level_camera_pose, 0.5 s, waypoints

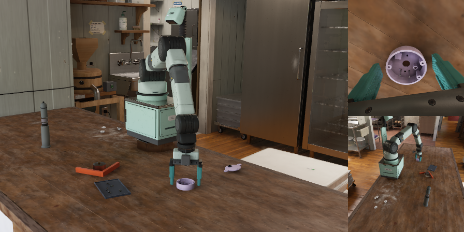R 52 574 1381, 0 100 -1, 100 0 -7, 90. Camera 597, 0 23 97, 100 -1 0
R513643595500600499600500493090

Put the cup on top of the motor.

R513644595500600499600500493050
